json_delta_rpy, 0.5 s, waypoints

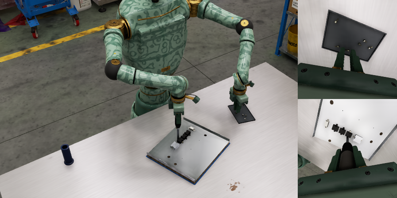R 530 -171 165, 0 1 -100, 86 -51 -1, 29. L 528 211 33, 0 0 -100, 98 -18 0, 15. Base. Camera 1606 -897 1380, -68 36 -64, 51 86 -5

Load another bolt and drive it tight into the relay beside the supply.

{"right": {"position": {"x": 0.1, "y": -0.9, "z": -5.5}, "rotation": {"roll": 0.1, "pitch": 0.1, "yaw": 0.0}, "grip": 0.00}, "left": {"position": {"x": -0.5, "y": -3.0, "z": -17.7}, "rotation": {"roll": 0.0, "pitch": 0.0, "yaw": -0.9}}, "base": {"forward": 0.0, "left": 0.1, "turn_left": 0.0}}
